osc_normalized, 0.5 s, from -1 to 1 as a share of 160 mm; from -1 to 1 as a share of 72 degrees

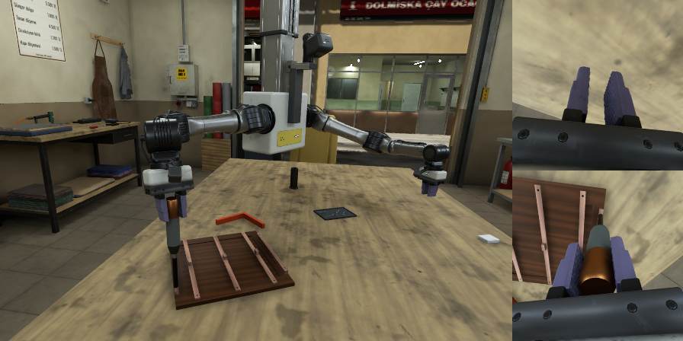R 320 -821 972, 19 -5 -98, -25 -97 0, 30. L 663 227 844, 0 0 -100, -83 55 0, 20. Base. Camera 854 -1177 1235, -62 75 -25, 77 64 2

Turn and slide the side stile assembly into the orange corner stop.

[-0.005, 0.002, -0.022, -0.001, 0.000, 0.007, 1.00, 0.000, 0.000, 0.000, 0.000, 0.000, 0.000, 0.57, 0.000, 0.000, 0.000]
